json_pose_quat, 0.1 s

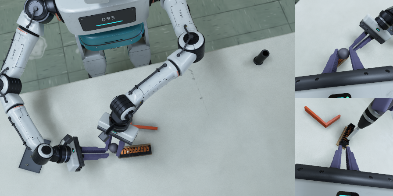R 582 -136 81, 10 76 -65, 94 14 31, 14. L 593 -84 222, 34 -28 -90, -63 -78 0, 35. Base. Camera 727 7 1278, -27 7 -96, 22 97 1
{"right": {"position": [0.582, -0.136, 0.081], "rotation": [0.208, -0.543, -0.727, -0.366], "gripper": 0.014}, "left": {"position": [0.593, -0.084, 0.222], "rotation": [0.075, 0.918, -0.326, 0.213], "gripper": 0.035}, "base": [0.000, 0.000, 0.000]}

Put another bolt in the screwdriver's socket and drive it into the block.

{"right": {"position": [0.576, -0.173, 0.078], "rotation": [0.132, -0.445, -0.811, -0.355], "gripper": 0.011}, "left": {"position": [0.591, -0.105, 0.229], "rotation": [0.075, 0.918, -0.326, 0.215], "gripper": 0.026}}
